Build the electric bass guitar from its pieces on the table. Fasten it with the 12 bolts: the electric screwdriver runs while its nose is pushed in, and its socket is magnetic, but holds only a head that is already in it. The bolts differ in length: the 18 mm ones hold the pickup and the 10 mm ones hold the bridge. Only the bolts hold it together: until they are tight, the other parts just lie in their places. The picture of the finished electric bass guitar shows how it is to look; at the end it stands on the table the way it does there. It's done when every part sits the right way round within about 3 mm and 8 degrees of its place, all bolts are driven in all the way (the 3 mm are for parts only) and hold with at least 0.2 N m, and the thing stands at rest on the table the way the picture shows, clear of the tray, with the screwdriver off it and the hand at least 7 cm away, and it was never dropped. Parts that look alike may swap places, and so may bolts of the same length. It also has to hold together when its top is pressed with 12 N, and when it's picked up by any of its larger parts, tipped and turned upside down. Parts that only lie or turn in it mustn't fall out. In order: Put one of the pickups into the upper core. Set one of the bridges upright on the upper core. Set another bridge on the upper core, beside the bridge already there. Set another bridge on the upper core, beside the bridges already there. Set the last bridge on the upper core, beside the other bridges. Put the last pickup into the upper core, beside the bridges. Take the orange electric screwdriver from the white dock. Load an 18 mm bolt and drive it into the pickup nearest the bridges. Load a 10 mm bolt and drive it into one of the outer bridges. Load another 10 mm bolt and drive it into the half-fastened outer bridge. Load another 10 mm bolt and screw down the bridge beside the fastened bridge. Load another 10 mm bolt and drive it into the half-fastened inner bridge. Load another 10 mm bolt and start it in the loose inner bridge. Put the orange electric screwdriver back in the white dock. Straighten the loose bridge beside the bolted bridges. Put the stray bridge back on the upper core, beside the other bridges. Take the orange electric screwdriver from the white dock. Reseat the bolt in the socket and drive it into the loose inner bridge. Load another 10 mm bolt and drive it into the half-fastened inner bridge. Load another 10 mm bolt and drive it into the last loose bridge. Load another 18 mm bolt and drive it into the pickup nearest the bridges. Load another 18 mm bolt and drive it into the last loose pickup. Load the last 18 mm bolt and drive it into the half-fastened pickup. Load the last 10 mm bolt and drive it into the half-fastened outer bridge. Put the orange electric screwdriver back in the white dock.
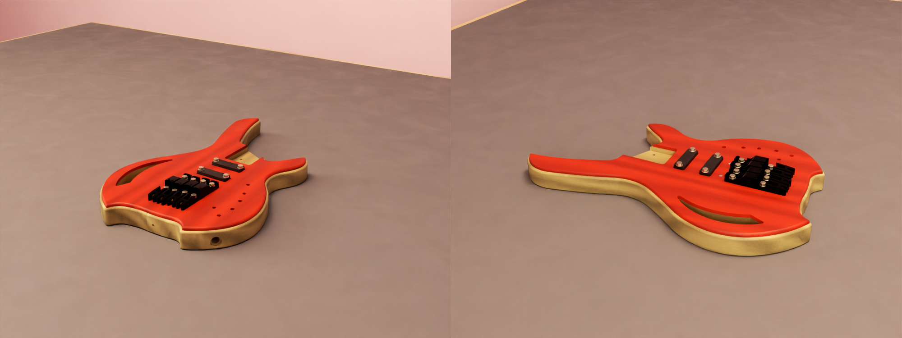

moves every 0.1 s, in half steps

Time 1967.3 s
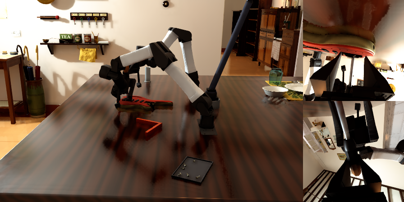C517 R467588653457496410590499457027 L470624646524564573404503529065

hold
hold
hold
hold
hold
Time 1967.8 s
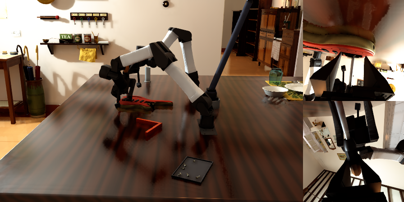C517 R467588653457496410590499457027 L470624646524564573404503529065

hold
hold
hold
hold
hold
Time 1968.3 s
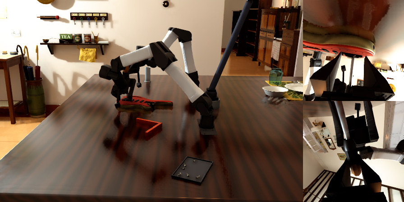C517 R467588653457496410590499457027 L470624646524564573404503529065

hold
hold
hold
hold
hold
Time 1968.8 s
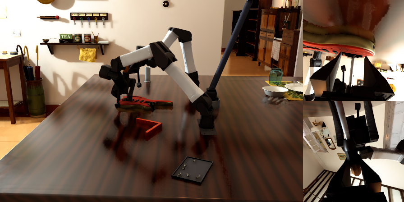C517 R467588653457496410590499457027 L470624645524564573404503529065

hold
hold
hold
hold
hold
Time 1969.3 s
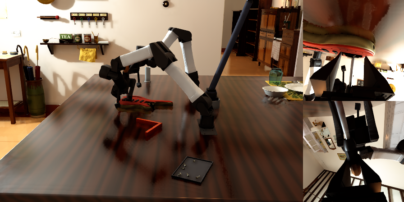C517 R467588653457496410590499457027 L470624645524564573404503529065

hold
hold
hold
hold
hold
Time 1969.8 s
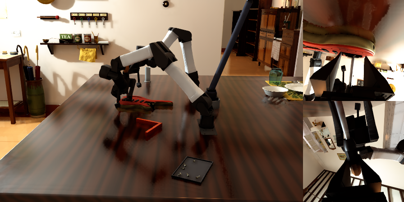C517 R467588653457496410590499457027 L470624645524564573404503529065

hold
hold
hold
hold
hold
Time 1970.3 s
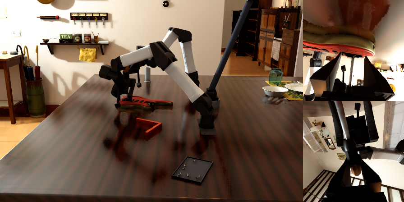C517 R467588653457496410590499457027 L470624645524564573404503529065

hold
hold
hold
hold
hold
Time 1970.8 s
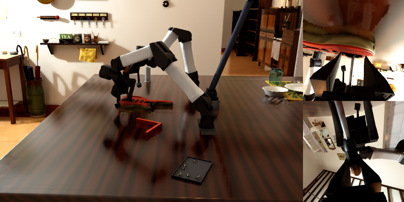C517 R467588653457496410590499457027 L470624645524564573404503529065

hold
hold
hold
hold
hold
